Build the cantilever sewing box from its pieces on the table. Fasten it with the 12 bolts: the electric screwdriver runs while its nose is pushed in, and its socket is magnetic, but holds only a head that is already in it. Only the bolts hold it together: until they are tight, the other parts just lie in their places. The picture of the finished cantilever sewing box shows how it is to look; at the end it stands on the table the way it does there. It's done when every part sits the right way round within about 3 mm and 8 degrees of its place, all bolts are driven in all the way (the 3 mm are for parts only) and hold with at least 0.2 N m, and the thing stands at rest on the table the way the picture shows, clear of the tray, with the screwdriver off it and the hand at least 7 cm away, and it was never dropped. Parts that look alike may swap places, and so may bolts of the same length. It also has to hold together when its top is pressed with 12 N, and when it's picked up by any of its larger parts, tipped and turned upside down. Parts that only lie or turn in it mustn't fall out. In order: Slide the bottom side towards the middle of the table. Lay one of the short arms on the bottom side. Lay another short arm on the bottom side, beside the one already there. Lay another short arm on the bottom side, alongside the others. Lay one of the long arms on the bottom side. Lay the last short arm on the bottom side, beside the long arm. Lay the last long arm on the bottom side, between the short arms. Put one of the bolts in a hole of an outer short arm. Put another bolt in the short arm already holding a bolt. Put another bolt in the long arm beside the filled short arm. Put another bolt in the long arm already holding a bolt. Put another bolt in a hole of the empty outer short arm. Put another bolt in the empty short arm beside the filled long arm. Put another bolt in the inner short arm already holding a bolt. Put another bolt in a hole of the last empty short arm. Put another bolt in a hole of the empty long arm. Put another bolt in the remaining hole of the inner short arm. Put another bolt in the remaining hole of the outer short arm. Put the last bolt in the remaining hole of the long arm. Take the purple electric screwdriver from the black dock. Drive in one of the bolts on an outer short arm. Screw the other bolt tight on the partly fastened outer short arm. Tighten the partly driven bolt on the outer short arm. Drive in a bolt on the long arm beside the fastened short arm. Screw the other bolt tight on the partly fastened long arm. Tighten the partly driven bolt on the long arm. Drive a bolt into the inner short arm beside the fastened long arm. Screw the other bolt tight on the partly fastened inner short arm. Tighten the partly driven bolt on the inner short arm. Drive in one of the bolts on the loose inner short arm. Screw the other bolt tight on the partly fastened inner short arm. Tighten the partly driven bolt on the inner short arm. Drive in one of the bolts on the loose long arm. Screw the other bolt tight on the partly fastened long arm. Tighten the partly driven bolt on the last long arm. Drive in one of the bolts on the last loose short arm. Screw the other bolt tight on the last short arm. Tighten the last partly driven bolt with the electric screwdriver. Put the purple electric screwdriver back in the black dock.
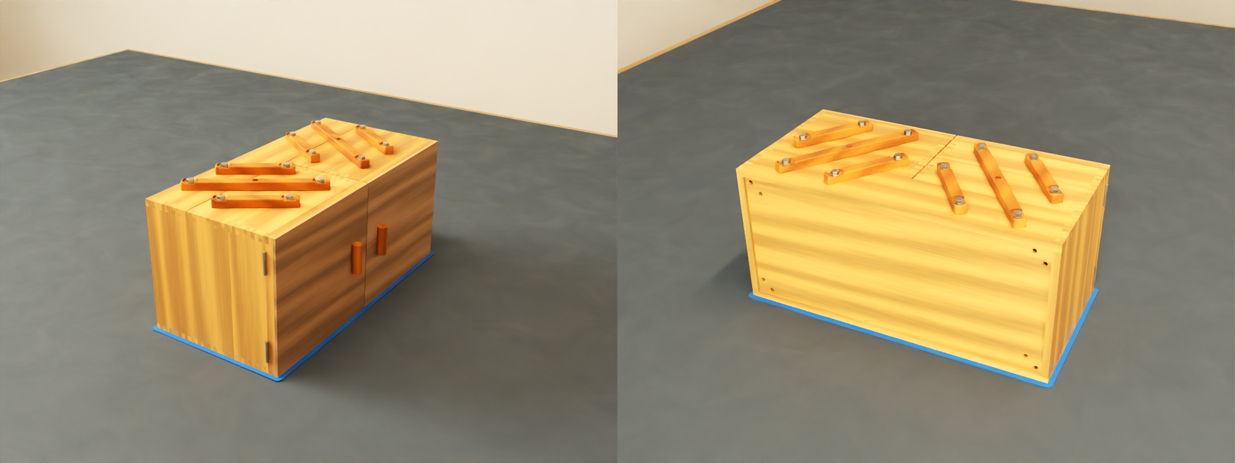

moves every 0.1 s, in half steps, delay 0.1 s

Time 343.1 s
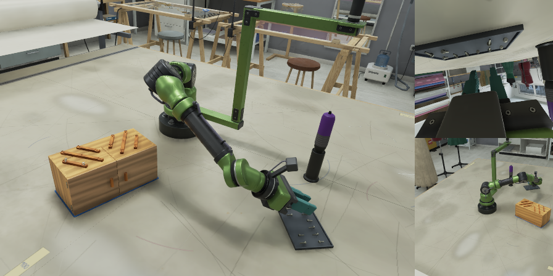C531 R578635403587547514485500599028e480573445

R502518498500498498497
hold
hold
R500500500
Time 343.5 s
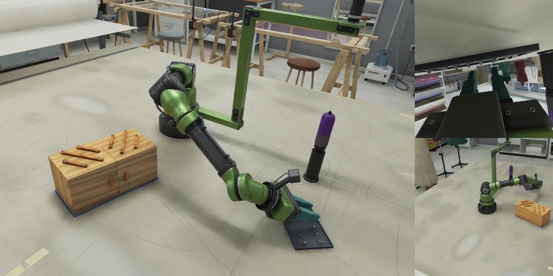C531 R580640403588545516482500598029e482579444

hold
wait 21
R500500500500500500485
R500502498
hold
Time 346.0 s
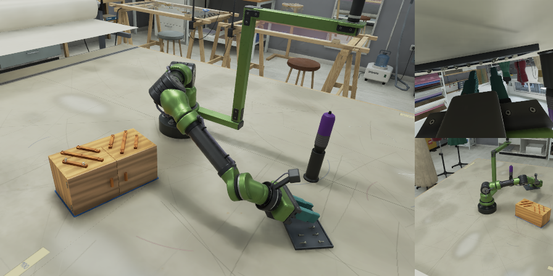C531 R580640403588545516482500598026e482578444

R500504500
R500504500
R500506498
R498506498
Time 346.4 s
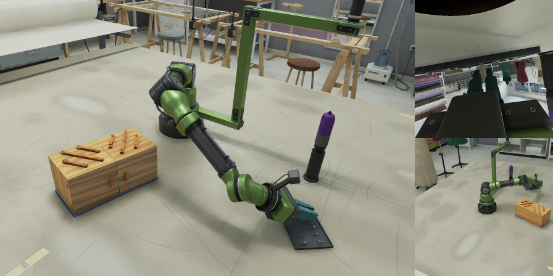C531 R580641403588545516482500598011e482579443

R498506502
R500504502
R502506500
R502506500
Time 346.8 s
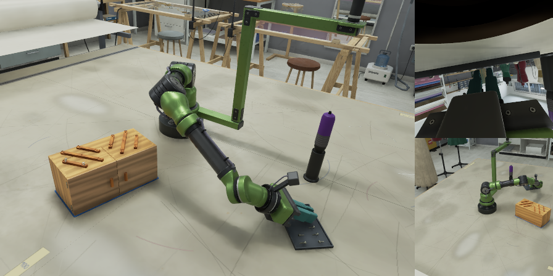C531 R580642403588545516482500598011e482580443

R500506500
R500506500
R500506500
R500504500
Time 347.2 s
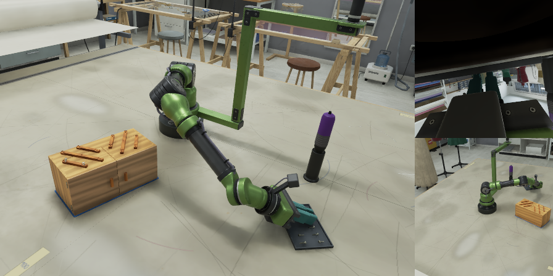C531 R580643403588545516482500598011e482581443

R498502500
R498504500500500500489
hold
hold
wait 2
